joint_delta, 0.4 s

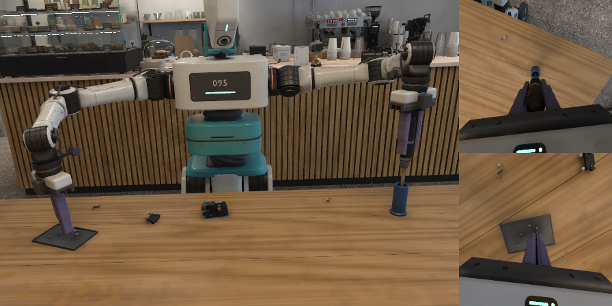R joints 86 59 -94 74 -85 83 -127, 510 -418 39, -3 7 -100, 62 78 4, 2. L joints 126 81 -111 88 -85 105 -143, 395 530 202, 0 0 -100, -50 86 0, 31. Torso joints 286. Base. Camera 1406 72 552, -94 -4 -33, -3 100 -4

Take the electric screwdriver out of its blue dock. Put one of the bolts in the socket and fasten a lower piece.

R460482542472638523536499 L533456532527543557577490 B500500500
